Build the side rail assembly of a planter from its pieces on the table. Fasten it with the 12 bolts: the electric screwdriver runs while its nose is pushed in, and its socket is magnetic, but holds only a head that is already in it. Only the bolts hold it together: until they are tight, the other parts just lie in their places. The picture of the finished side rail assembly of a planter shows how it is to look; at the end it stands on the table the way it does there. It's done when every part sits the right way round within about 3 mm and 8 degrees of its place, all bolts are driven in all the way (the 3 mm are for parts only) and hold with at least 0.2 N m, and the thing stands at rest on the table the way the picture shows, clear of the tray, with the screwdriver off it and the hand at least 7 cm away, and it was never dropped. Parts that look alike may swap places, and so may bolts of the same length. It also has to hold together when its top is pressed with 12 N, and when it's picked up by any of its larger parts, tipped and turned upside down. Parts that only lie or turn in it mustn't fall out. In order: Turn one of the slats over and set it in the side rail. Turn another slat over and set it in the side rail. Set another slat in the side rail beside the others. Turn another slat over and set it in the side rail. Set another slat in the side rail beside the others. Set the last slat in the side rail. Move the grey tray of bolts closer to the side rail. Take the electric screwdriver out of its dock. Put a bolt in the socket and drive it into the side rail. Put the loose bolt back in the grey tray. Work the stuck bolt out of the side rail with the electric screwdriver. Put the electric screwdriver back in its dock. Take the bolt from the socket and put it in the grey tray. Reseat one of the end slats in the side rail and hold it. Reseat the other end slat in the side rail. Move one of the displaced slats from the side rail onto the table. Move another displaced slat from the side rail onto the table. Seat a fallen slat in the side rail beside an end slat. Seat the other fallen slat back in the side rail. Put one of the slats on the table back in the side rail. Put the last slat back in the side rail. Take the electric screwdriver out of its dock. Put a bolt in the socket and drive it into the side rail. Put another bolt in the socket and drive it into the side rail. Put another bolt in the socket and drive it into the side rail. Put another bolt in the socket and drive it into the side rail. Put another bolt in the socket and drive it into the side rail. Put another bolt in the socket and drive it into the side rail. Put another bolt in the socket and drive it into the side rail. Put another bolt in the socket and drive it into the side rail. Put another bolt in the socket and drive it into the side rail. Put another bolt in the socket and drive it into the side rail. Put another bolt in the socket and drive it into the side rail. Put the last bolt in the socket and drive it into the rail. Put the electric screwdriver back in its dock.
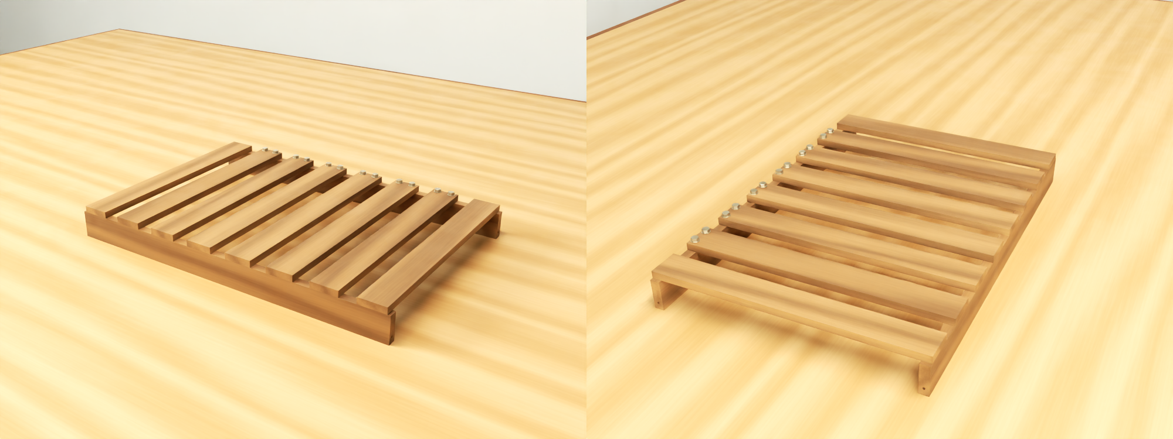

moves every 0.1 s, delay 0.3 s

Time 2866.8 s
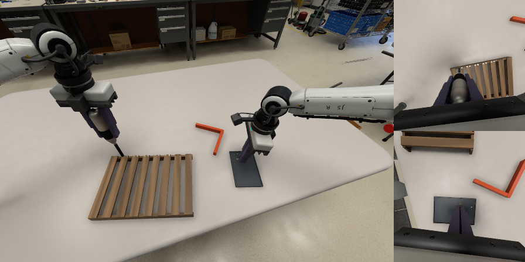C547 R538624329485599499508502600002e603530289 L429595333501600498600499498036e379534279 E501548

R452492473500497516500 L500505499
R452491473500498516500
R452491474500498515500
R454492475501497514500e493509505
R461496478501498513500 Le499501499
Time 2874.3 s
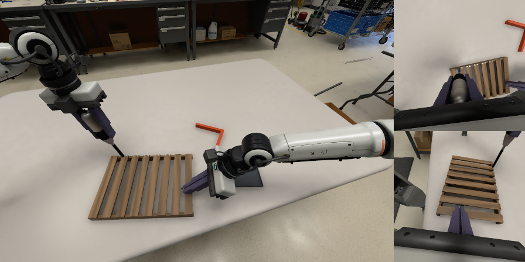C547 R490624302437577497497501600002e600544290 L426595333511599499599489498036e375535274 E501548

hold
hold
hold
hold
hold
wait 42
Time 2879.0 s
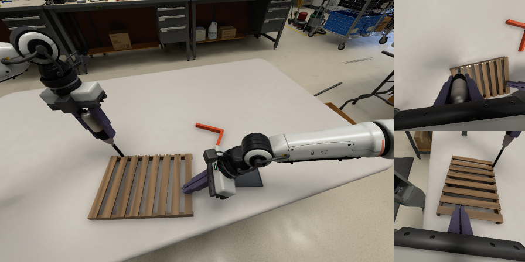C547 R490624302437577497497501600002e600544290 L426595333511599499599489498036e375535274 E501548

hold
hold
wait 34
L498500500499500497500
L494500500499500494500
L489501500498500489500
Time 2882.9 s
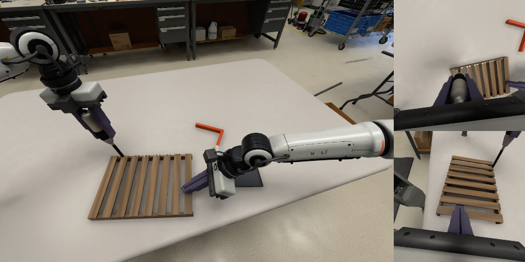C547 R490624302437577497497501600002e600544290 L426595333511599499599489498036e375535274 E501548

L485502500498501485500
L484502500499500484500
L487501500499500486500
R502509500 L492497500499500490500
R502507500 L498493500
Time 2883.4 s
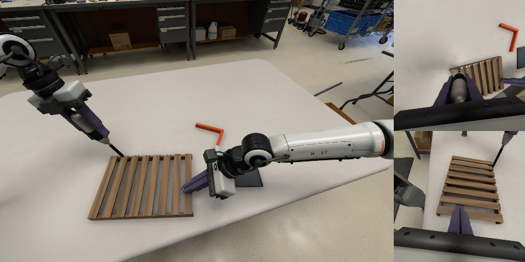C547 R490624302437577497497501600002e600544290 L420596333529596498596471498036e372536268 E501548

R502505500 L505488502500500499500
R502502500 L515483503500500499500
R502500500 L526481505500500497500
R502497501 L537482506501500495500
R501493501 L543485508501500494500
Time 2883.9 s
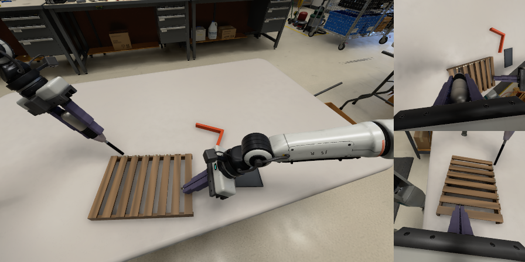C547 R490624302437578497497501600002e601544290 L420592334541591497591459498036e370537264 E501548

R501491500 L546487508500500493500e511498517
R500490504500501502500 L548487509500500493500
R499488512500501504500 L548487510500500493500
R499489522500501506500 L547488510501500493500
R499492532500501508500 L544488509501499494500
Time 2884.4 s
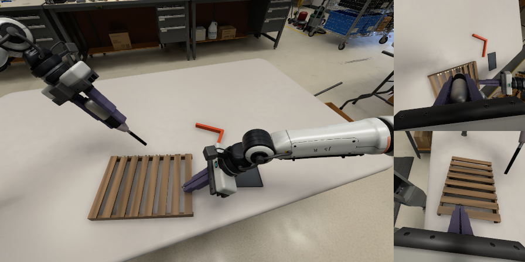C547 R491621302438578497497501600002e601542290 L441584337550587498587450498036e374536272 E501548

R500495540500501511500 L535489507500499495500
R501497544501502512500 L523492505500500496500
R501498546501502513500 L512496503
R499497546501502513500
R498496543500502512500
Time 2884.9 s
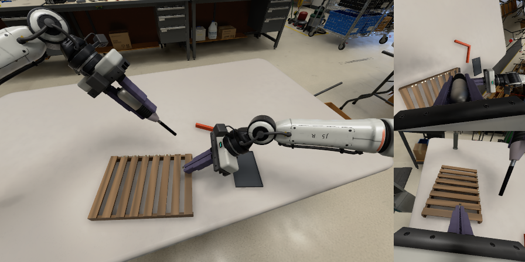C547 R490617318427568498499502600002e603547288 L464578342559581498581441498036e383537282 E501548

R497495539501502510500
R497494531501502508500
R496493521500501506500
R495493512
R496495504
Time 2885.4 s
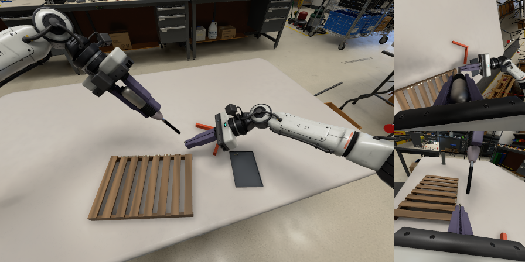C547 R489615341414550500501502600002e597561286 L466578343560580499580440498036e384537283 E501548

R498496501501501500500
hold
hold
L500499500
hold
